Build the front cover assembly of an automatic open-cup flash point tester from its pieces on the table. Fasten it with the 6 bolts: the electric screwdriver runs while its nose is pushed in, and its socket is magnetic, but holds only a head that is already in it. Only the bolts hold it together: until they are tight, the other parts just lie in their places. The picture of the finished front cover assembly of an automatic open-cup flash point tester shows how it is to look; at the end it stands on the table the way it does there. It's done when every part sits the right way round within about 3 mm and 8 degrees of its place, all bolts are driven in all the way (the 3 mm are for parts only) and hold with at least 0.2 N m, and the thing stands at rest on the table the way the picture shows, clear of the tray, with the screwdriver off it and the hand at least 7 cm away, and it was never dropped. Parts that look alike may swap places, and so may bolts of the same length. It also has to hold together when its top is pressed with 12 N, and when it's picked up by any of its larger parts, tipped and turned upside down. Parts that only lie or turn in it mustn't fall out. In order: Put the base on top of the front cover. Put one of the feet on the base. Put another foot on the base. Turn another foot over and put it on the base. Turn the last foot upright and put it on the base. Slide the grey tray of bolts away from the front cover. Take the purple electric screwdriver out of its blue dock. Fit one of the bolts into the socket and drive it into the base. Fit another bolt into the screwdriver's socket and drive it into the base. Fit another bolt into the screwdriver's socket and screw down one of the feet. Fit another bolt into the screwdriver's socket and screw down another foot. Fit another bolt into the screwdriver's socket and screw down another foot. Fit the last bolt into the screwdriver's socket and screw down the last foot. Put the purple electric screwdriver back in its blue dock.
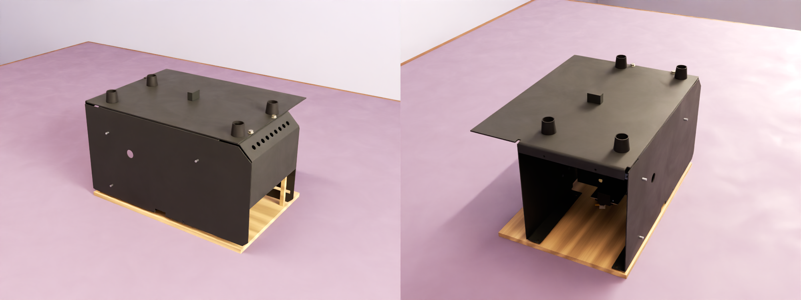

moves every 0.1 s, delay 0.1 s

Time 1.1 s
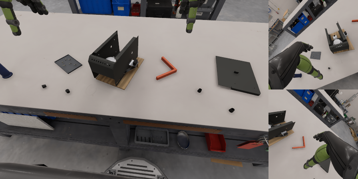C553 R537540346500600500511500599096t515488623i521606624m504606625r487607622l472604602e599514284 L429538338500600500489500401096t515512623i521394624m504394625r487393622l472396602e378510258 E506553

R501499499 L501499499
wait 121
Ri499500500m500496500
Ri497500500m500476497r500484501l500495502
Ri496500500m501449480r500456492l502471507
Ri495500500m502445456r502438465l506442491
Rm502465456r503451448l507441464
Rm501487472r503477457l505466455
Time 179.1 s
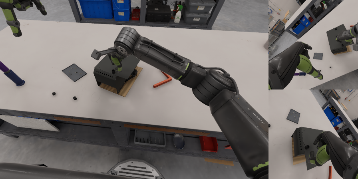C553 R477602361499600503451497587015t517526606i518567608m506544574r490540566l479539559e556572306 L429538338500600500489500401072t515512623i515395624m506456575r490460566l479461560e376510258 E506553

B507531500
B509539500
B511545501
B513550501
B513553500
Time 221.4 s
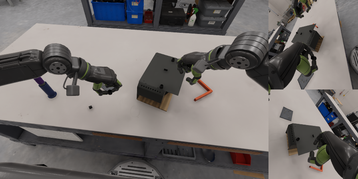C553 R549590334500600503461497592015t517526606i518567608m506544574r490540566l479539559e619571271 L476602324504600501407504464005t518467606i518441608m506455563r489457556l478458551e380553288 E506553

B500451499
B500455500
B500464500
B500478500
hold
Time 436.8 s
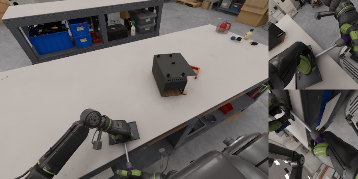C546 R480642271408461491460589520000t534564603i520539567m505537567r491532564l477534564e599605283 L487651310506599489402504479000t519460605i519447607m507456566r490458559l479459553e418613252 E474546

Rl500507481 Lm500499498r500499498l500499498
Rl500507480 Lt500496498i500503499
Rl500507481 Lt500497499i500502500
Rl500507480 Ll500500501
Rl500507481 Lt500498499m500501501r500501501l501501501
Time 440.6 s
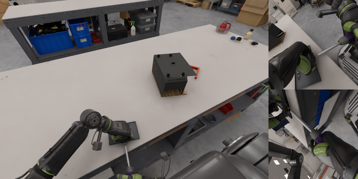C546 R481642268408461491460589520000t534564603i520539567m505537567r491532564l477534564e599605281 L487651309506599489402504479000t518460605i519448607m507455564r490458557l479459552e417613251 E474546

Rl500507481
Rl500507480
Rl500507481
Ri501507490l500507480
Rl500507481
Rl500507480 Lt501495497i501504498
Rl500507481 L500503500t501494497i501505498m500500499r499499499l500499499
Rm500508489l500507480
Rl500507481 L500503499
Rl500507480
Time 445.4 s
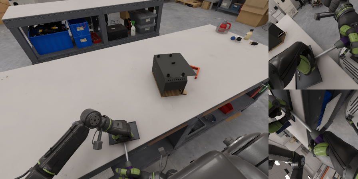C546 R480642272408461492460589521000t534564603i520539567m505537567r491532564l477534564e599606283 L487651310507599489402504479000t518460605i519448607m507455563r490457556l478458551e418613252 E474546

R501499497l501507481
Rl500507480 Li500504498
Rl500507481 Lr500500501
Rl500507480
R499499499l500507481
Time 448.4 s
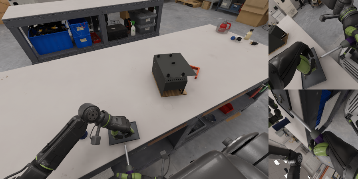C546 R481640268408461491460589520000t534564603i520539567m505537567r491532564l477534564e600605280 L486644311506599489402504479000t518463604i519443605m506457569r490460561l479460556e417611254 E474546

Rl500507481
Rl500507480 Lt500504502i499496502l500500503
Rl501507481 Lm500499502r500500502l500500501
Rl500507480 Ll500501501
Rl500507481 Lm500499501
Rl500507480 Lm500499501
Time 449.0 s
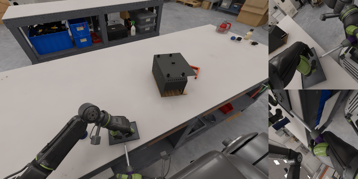C546 R481640267408461491460589520000t534564603i520539567m505537567r491532564l477534564e600605280 L486644311506599489402504479005t518468606i518438608m506457574r490460566l479461560e417611254 E474546

Rl500507481
Rl500507480
Rl500507481
Rl500507480
Rl500507481
Rl500507480
Rm500508489l501507481
Rl500507480
Rl500507481
Rl500507480
Rl500507481
Rl500507480
Rl500507481
Rl500507480
Rl500507481
Rl500507480
Ri501507490l500507481
Rl500507480
Rm500509490l500507481
Rl500507480
Rl500507481
Rl500507480
Rl500507481
Ri500508491l500507480
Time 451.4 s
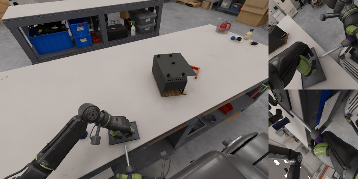C546 R481640267408461491460589520000t535564603i520539567m506537567r491532564l477534564e600605280 L486644311506599489402504479006t518468606i518438608m506457574r490460566l479461560e417611254 E474546

Rl500507481
Rl500507480
Rl501507481
Rm499508490l500507480
Rl500507481
Rl500507480
Rl500507481
Rl500507480
Rl500507481
Rl500507480
Rl501507481
Rl500507480
Rl500507481
Rl500507480
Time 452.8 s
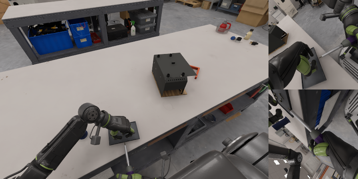C546 R481640267408461491460589520000t535564603i520539567m505537567r491532564l477534564e600605280 L486644311506599489402504479006t518468606i518438608m506457574r490460566l479461560e417611254 E474546

Rl500507481
Rl500507480
Rl500507481
Rl500507480
Rl501507481
Rl500507480
Rl500507481
Ri501507490l500507480
Rl500507481
Rl500507480
Rm500508490l500507481
Rl500507480
Rl501507481
Rl500507480
Rl500507481
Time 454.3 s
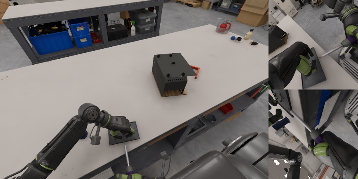C546 R481640267408461491460589520000t535564603i520539567m506537567r491532564l477534564e600605280 L486644311506599489402504479006t518468606i518438608m506457574r490460566l479461560e417611254 E474546

Rl500507480
Rl500507481
Rl500507480
Rl500507481
Rl500507480
Rl500507481
Rl500507480
Rl500507481
Rl500507480
Rl500507481
Rl500507480
Ri500508491l500507481
Rl500507480
Rl501507481
Rl500507480
Rl500507481
Rl500507480
Rl500507481
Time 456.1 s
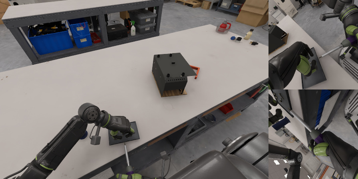C546 R481640267408461491460589520000t534564603i520539567m506537567r491532564l477534564e600605280 L486644311506599489402504479006t518468606i518438608m506457574r490460566l479461560e417611254 E474546

Ri501507491l500507480
Rl500507481
Rl500507480
Rl500507481
Rl500507480
Rl501507481
Rl500507480
Rl500507481
Rl500507480
Rm499508489l500507481
Rl500507480
Rl500507481
Rr498510487l500507480
Rl500507481
Rl500507480
Rl501507481
Rl500507480
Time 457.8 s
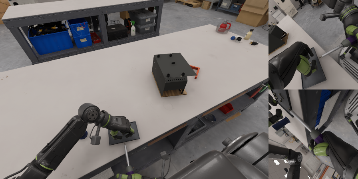C546 R481640267408461491460589520000t534564603i520539567m505537567r491532564l477534564e600605280 L486644311506599489402504479006t518468606i518438608m506457574r490460566l479461560e417611254 E474546

Rl501507481
Rl500507480
Rl500507481
Rm500508490l500507480
Rl500507481
Rl500507480
Rl500507481
Rr499511487l500507480
Rl500507481
Rl500507480
Rl500507481
Rl500507480
Rl500507481
Rl500507480
Rr499510486l501507481
Rl500507480
Rl500507481
Rl500507480
Rl500507481
Ri500507490l500507480
Rr498510486l500507481
Rl500507480
Rl500507481
Rl500507480
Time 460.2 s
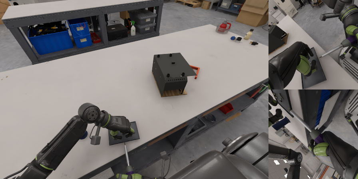C546 R481640267408461491460589520000t534564603i520539567m506537567r491532564l477534564e600605280 L486644311506599489402504479006t518468606i518438608m506457574r490460566l479461560e417611254 E474546

Rl500507481
Rl500507480
Rl501507481
Rl500507480
Rl500507481
Rl500507480
Rl500507481
Rm500509490l500507480
Rl500507481
Ri501507491l500507480
Rl501507481
Rl500507480
Rl500507481
Rl500507480
Rl500507481
Rl500507480
Rm499508490l500507481
Rl500507480
Rl501507481
Rl500507480
Rl500507481
Rl500507480
Rl500507481
Rl500507480
Rl500507481
Rr499510486l500507480
Rl501507481
Rl500507480
Ri500508491l500507481
Rl500507480
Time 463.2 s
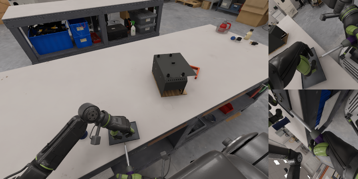C546 R481640267408461491460589520000t534564603i520539567m505537567r491532564l477534564e600605280 L486644311506599489402504479006t518468606i518438608m506457574r490460566l479461560e417611254 E474546

Rl500507481
Rl500507480
Rl500507481
Rl500507480
Rl501507481
Ri501507491l500507480
Rl501507481 L496498499
Rl500507480 L485494496501497500500
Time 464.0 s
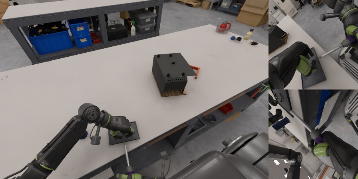C546 R481640267408461491460589520000t534564603i520539567m505537567r491532564l477534564e600605280 L486643311506599489402504479006t518468606i518438608m506457574r490460566l479461560e416611254 E474546

Rl500507481 L472490493502494500500
Rl500507480 L461486491503491501500
R498498501500501500500m500508490l500507481 L455483490504490501500
R495492507498503503500l500507480 L453482489504489501500
R491485513495505506500l500507481 L452483488503489502500
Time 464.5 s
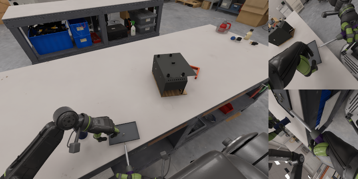C546 R480639269409459493459589520000t534564603i520539567m506537567r491532564l477534564e600606280 L465636307506600496407504463006t518468606i518438608m506457574r490460566l479461560e401609241 E474546

R487478520493507510500l500507480 L453482488503489502500
R485473524492509512500l500507481 L457482489503490501500
R484470526492510512500l500507480 L467486491502492501500
R486469528491510512500l500507481 L478491493501495501500
R490469531491510513500l500507480 L490495497
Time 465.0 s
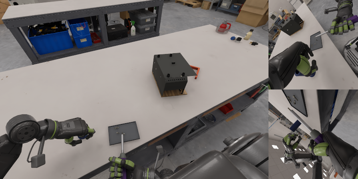C546 R473624283421441515443581515000t534564603i520539567m506537567r491532564l477534564e595610282 L445628302504600502415504448006t518468606i518438608m506457574r490460566l479461560e389604228 E474546

R495470533492510512500l500507481e491504507
R499470533492510512500l500507480 L500499500
R503471532491510511500l500507481
R507473528491511511500l500507480
R509475527491511511500l500507481
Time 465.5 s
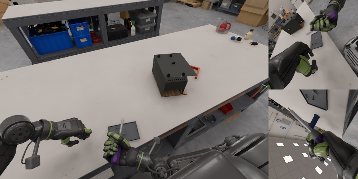C546 R474608302441429540428568515000t534564603i520539567m506537567r491532564l477534564e592611283 L444628301504600502415504448006t518468606i518438608m506457574r490460566l479461560e389604227 E474546

R510474528491512510500l500507480
R513474530491512510500l500507481
R516474531491512511500l500507480
R518473531491512511500l500507481
R520472532491512510500r498510487l500507480
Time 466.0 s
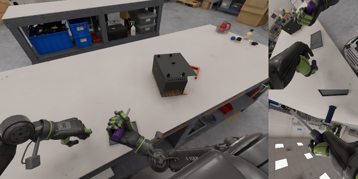C546 R483594320468429562419555522000t534564603i520539567m506537567r491532564l477534564e591612282 L444628301503600502415504448006t518468606i518438608m506457574r490460566l479461560e389604227 E474546

R521471533491512510500l500507481
R521471533491512511500i501507490l500507480e495500509
R521472533491512511500l501507481
R521474533491512510500l500507480
R522475532491512511500l500507481
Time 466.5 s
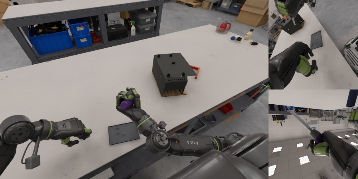C546 R495579339497437578416543532000t535564603i520539567m506537567r491532564l477534564e589612287 L444628301503600502415504448006t518468606i518438608m506457574r490460566l479461560e389604227 E474546

R523477531491512511500l500507480
R524480530490512511500l500507481
R526483530490511510500l500507480
R529485530490509509500i500508491l500507481e504487516
R533485531489506508500l500507480
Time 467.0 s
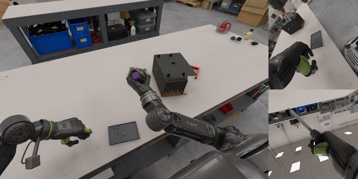C546 R511570357525454585416533543000t535564603i520539567m506537567r491532564l477534564e586610294 L444628301504600502415504448006t518468606i518438608m506457574r490460566l479461560e389604227 E474546

R537486531488504508500l500507481
R540489530487504507500l500507480
R541491529487504507500l501507481
R540495527487503507500l500507480
R540498525488503507500l500507481
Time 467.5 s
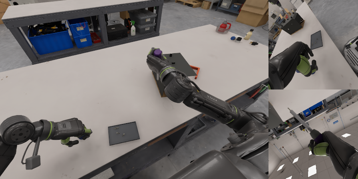C546 R533567374536479591415532541000t534564603i520539567m506537567r491532564l477534564e601592297 L444628301503600502415504448006t518468606i518438608m506457574r490460566l479461560e389604227 E474546

R541498525488504508500l500507480
R542498525488504508500l500507481e521473491
R542498526488504507500l500507480
R537501526488503507500l500507481
R522506526492502505500l500507480
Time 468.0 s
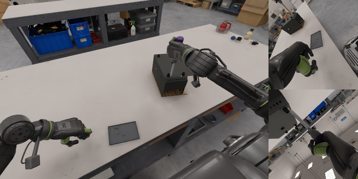C546 R555568389543505590413529540000t534564603i520539567m506537567r491532564l477534564e611578293 L444627301503600502415504448006t518468606i518438608m506457574r490460566l479461560e388604227 E474546

R508512523496502502500l501507481
R501514514498501501500l500507480
R498513504r499511487l501507481
R498507499l500507480
Rl500507481
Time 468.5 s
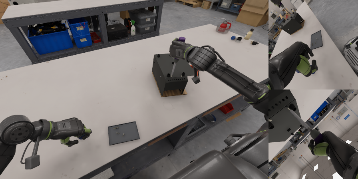C546 R558575396544509589413528540000t534564603i520539567m506537567r491532564l477534564e610578295 L444627301503600502415504448006t518468606i518438608m506457574r490460566l479461560e388604227 E474546

R499498498l500507480
Rl500507481
Ri501507491l500507480
Rl500507481
Rm499508490l500507480
R500498498499500501500l500507481
Rl500507480
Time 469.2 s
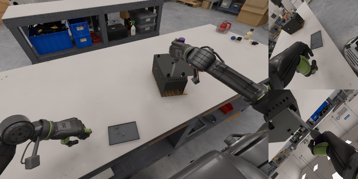C546 R557575396544509589413528540000t535564603i520539567m506537567r491532564l477534564e610578295 L444627301503600502415504448006t518468606i518438608m506457574r490460566l479461560e388604227 E474546

Rl500507481
Rl500507480
Rl500507481
Rl500507480
Rl500507481
Rl500507480
Rl500507481
R499498499l500507480
R499498500l500507481
R500499502l500507480
Rl500507481
